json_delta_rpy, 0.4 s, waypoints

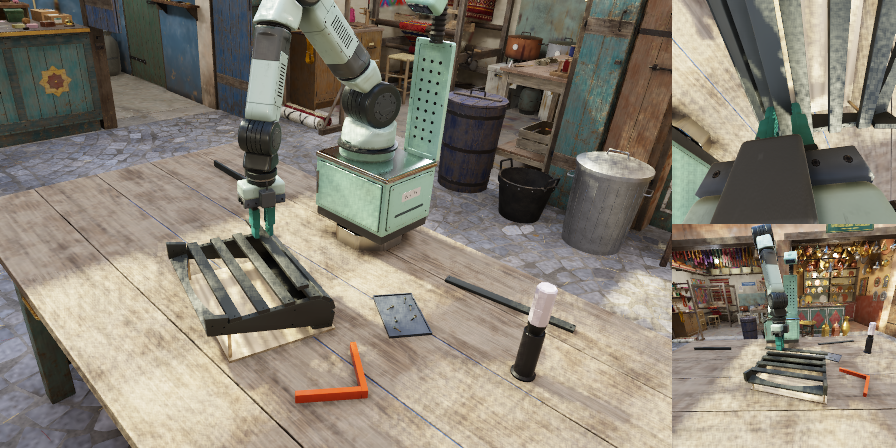R 379 3 147, 0 0 -100, 96 -28 0, 23. Camera 998 838 713, -63 -62 -47, -71 70 5

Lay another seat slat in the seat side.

{"arm": {"position": {"x": 1.0, "y": -7.5, "z": -16.2}, "rotation": {"roll": -0.3, "pitch": -0.2, "yaw": 1.3}, "grip": 0.11}}
